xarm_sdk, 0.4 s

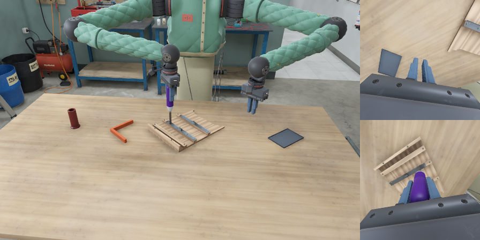R 655 -83 176, 1 -2 -100, -86 -50 0, 33. L 702 300 151, 0 0 -100, -64 -77 0, 12. Base. Camera 1798 81 760, -85 -9 -53, -10 99 0
right.set_servo_cartesian([655.0, -83.2, 176.2, 179.9, -1.0, -59.7])
right.set_gripper_position(257)
left.set_servo_cartesian([702.2, 300.0, 151.2, 179.9, -0.1, -39.6])
left.set_gripper_position(91)
base.move(0.0, 0.0, 0.0)

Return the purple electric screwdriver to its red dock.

right.set_servo_cartesian([654.9, -83.4, 172.0, 180.2, -1.2, -59.8])
right.set_gripper_position(0)
left.set_servo_cartesian([702.3, 300.1, 151.1, 179.9, 0.0, -39.6])
base.move(0.1, 0.0, 0.0)
